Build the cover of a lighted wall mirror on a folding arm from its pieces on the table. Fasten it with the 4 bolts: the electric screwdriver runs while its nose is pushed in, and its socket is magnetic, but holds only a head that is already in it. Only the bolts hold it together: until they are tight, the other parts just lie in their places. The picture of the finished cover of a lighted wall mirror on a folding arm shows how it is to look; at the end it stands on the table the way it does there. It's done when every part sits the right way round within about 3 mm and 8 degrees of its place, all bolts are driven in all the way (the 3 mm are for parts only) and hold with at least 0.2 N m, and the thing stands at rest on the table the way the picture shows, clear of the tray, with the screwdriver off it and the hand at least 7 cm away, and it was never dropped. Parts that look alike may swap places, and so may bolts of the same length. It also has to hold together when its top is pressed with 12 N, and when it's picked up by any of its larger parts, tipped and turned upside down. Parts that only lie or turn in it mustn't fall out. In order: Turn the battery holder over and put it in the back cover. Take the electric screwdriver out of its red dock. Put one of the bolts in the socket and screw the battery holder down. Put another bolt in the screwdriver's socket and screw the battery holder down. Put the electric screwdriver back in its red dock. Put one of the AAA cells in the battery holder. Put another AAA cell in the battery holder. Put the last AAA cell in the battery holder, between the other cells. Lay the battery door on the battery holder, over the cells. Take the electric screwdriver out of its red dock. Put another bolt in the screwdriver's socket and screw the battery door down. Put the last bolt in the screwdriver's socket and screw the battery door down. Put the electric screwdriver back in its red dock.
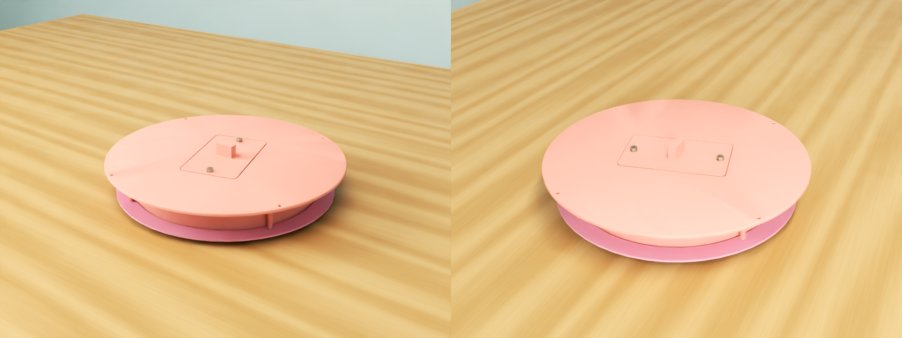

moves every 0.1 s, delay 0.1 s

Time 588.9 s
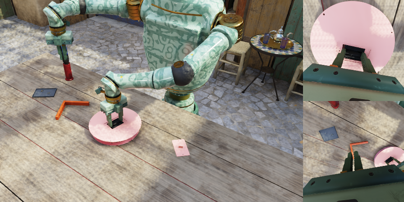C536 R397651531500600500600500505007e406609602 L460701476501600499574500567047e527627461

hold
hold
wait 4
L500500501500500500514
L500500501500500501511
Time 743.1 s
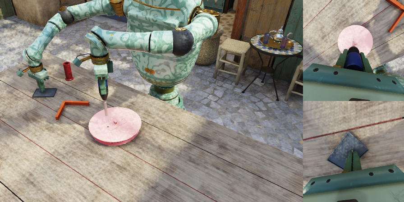C536 R351707551499600500416500554002e384622608 L452652469500600499484501599036e524595461

R514462497
R525462492
R535472488
R544487486
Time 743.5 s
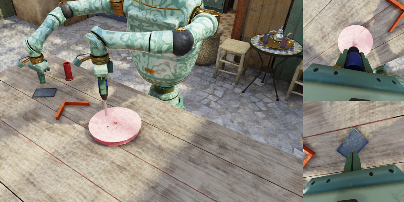C536 R357694549499600499416499554002e384617612 L452652469500600499484501599036e524595461

R550499485500500499500
R553503484499500499500
R554504483495498500500
R552503482490496501500e500502500
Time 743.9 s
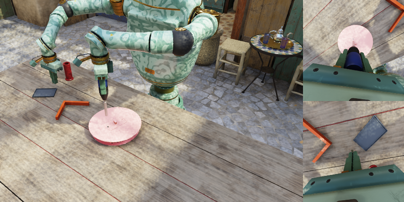C536 R377691543499600499416500554002e384617612 L452652469500600499484501599036e524595461

R551502480484493502500
R549502477478491503500
R549501476473489504500
R548499477470488505500
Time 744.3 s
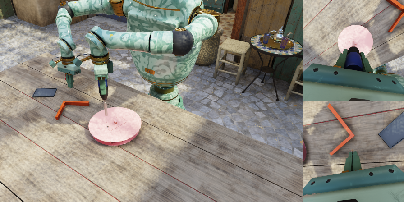C536 R399693534496597477411507546002e384619613 L452652469500600499484501599036e524595461

R547497478468488506500 L500499503
R547496479468488507500 L499499507
R548495480468488508500 L498500515
R548495481468490509500e521544509 L496500526
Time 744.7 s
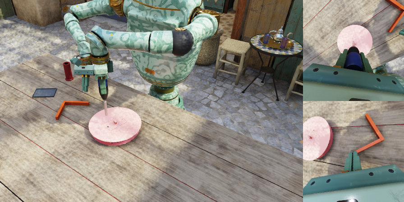C536 R419693524496577437404515524002e388627618 L451652471500600499484501599036e523595461

R548496481467491511500 L495501535
R547498480467493512500 L494502541
R541502476472494510500 L493503541
R530509469479495508500 L493502539
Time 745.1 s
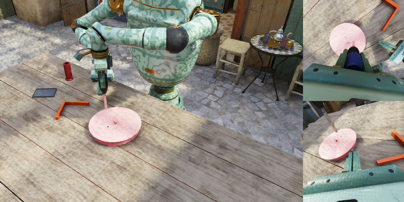C536 R439691515498540408400507505002e398647620 L449653484500600499484501599036e518594464

R516513469487497505500 L495501532
R507512477494499503500 L497500521
R502508487 L498499512
R500504494
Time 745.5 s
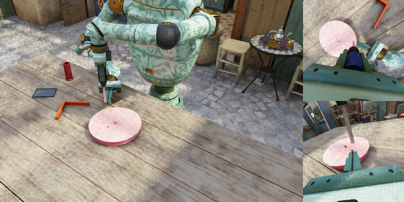C536 R448695503500519402400500500002e409661613 L446655498500600499484501599036e512593469

hold
hold
L501499501
hold
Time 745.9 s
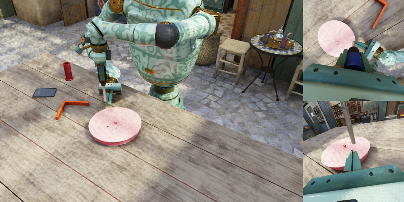C536 R448696501500519402400500500002e409662612 L446655499500600499484501599036e512593469

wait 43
L501499501
L502501502
L504503503
L505504505
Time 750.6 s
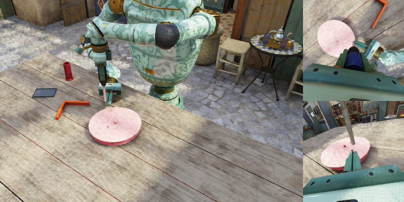C536 R447697501500519402400499500002e409662612 L447655500500600499484501599036e512593469

L504504504
R500499501 L502503502
L501502500
L500500500
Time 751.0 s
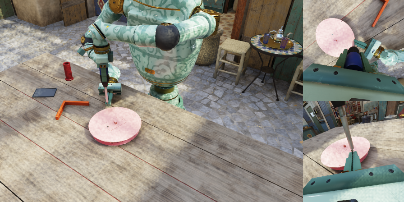C536 R447696501500519402400499500002e409662612 L448657501500600499484501599036e512594468

hold
hold
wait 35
L501499502
hold
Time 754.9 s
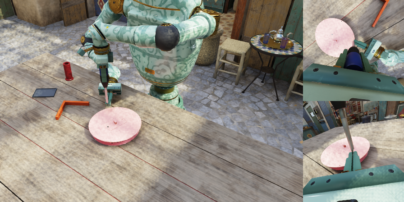C536 R447696501500519402400499500002e409662612 L448658501500600499484501599036e512594468

L502500502
L501501501
L501501500
hold
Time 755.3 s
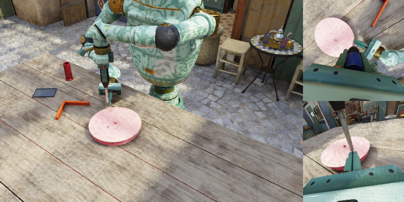C536 R447697501500519402400499500002e409662612 L448658501500600499484500599036e512595468

hold
hold
R500498500499500500500
hold
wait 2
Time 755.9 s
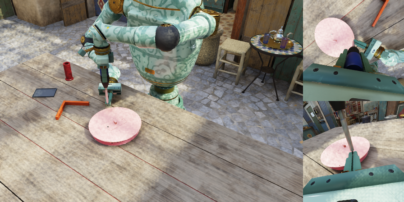C536 R447696501500519402400499500002e409662612 L448658501500600499484501599036e512595468

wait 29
L501499501500495500500
L501499500500487500500
L500499500500482500500
L500500500500480500500
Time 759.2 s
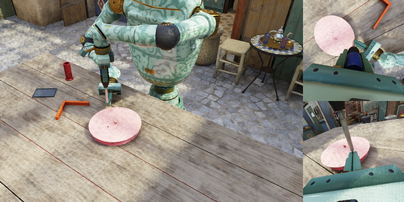C536 R447696501500519402400499500002e409662612 L448658501499600499472500596036e512593468

L500499501500480500500
L500499501500480500500
L501499501500480500500
L501499501500480500500
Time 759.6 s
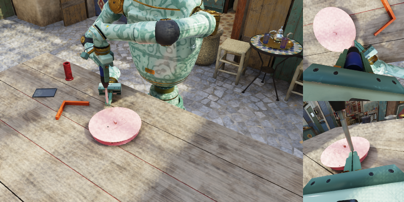C536 R447696501500519402400499500001e409662612 L448658501500600499444500583036e512590469

L500499501500484500500
L500499501
hold
hold
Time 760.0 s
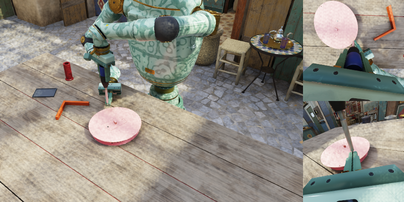C536 R447696501500519402400499500002e409662612 L448658501500600499430501572036e511587470

hold
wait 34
L501499501500498500500
L501499501500490500500
L501499501501483500500
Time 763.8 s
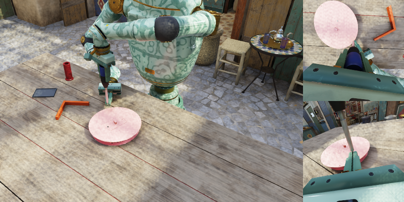C536 R447696501500519402400499500002e409662612 L448658501500600499426500567036e511587471

L501499501501480500500
L500499501500480500500
L500499501500480500500
L501499501501480500500
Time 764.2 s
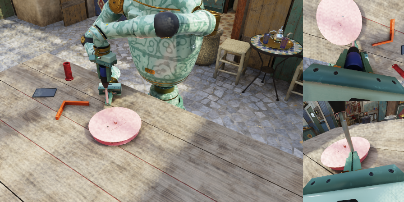C536 R447696501500518402400499500002e409662612 L448659501500600499411500546036e511584472

R501500500 L501499500501480500500
L501498501500482500500
L500498501500489500500
hold
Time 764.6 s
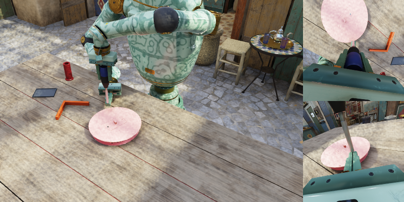C536 R447696501500518402400499500002e409662612 L449659501500600499402500520036e511581473

hold
hold
hold
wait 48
R500500500500500500514
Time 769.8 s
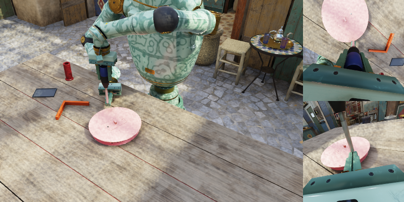C536 R447696501500518402400499500002e409662612 L448659501500600499402500519036e511581473

R500500500500500500506
hold
hold
hold
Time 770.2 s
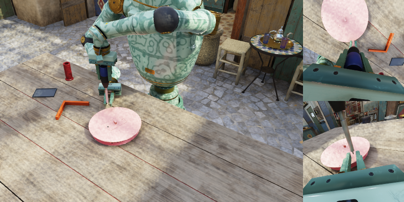C536 R447696501500518402400500500016e409662612 L448659502500600500402500519036e511581473

hold
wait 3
L501496500
L501493500
L501490500
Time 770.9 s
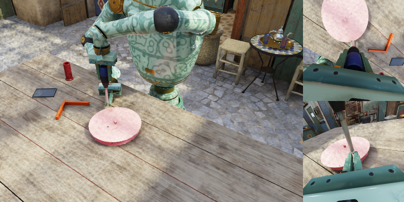C536 R447696501500518402400500500006e409662612 L448658501500600500402500519036e511581473

L501488501
L500488501
L500490500
L500494500
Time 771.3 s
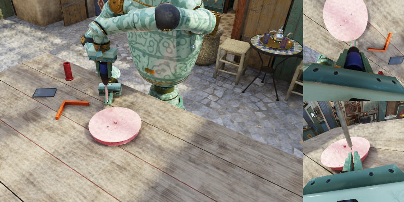C536 R447696501500518402400499500006e409662612 L449654502500600500402500519036e512578474

hold
hold
hold
hold
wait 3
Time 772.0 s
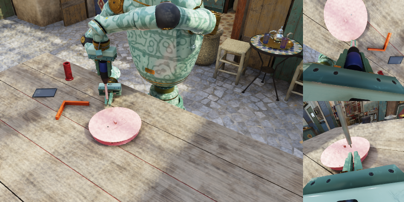C536 R447696501500518402400500500006e409662612 L449653501500600500402500519036e512577474

hold
hold
hold
hold
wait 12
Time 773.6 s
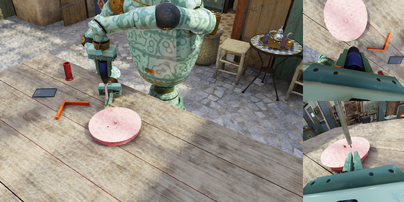C536 R447696501500518402400500500006e409662612 L449653501500600500402500519036e512577474

hold
hold
hold
hold
L501498500500501500500
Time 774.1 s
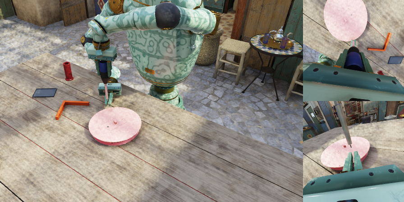C536 R447696501500518402400500500006e409662612 L449653501500600500402500519036e512577474

L504499497500506500500
R501500500 L507500493500513500500
R505501496502500500500 L512502488500522500500
R509501490505500500500 L516502483500530500500
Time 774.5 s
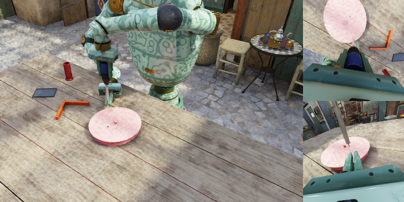C536 R448697501500519402400500500006e409662612 L450653499500600500405500532036e514579472

R514501483507500500500 L518502481500534500500e521519479
R520503479509500500500 L518501481500534500500
R521504479510500500500 L518502482500534499500
R520504481510499500500 L517502482500534499500
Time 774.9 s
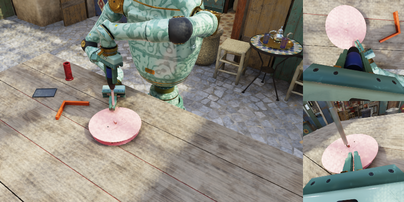C536 R454698493500529404400500500006e411665603 L458655491499600499432500574036e522586464

R513505488507499500500 L517502482500534500500
R506507496 L516502482500533500500
R502505500 L512505488500525500500
L507508493500514500500
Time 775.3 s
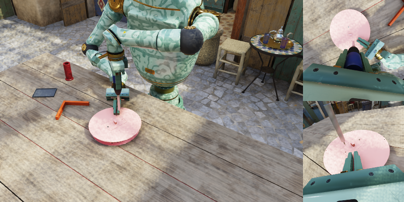C536 R459700489500537407400499499006e413667595 L465656483500600499476501597036e531592458

L503506497
L501502500500502500500
L500499501
hold
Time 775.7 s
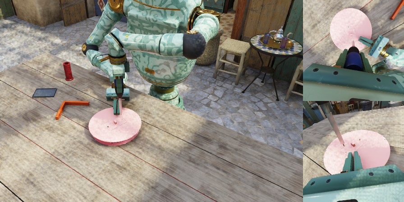C536 R459700489501537407400499499006e413667594 L466659482499600499484501599036e534596457

hold
hold
hold
hold
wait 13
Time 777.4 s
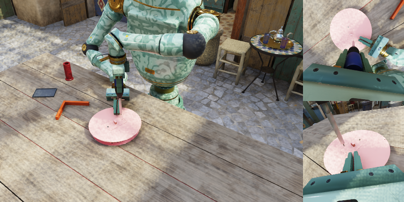C536 R459700489501537407400499499006e413667594 L466659482499600499484501599036e534596457

hold
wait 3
L501502500
L501506500
L502509501
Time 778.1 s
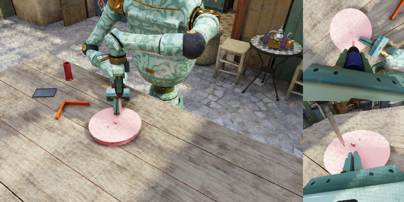C536 R459700489501537407400499499006e413667594 L466659482499600499484501599036e534596457

L503510501
L502509500
L501506499
L500503500
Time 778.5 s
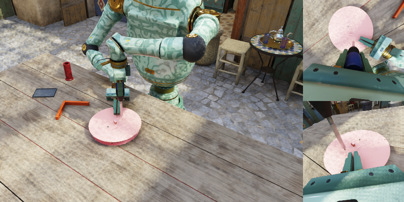C536 R459700489501537407400499499006e413667594 L467664482499600499484501599036e534599456

hold
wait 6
L500499500
hold
hold
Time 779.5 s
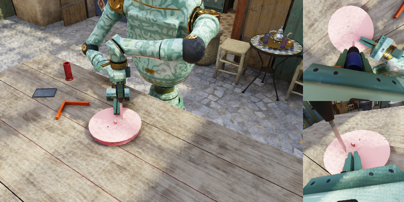C536 R459700489501537407400499499006e413667594 L467665482499600499484501599036e534600456

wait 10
L500500501
L500501501
L501502501
L501503501
R500500500500500500500 L500499500
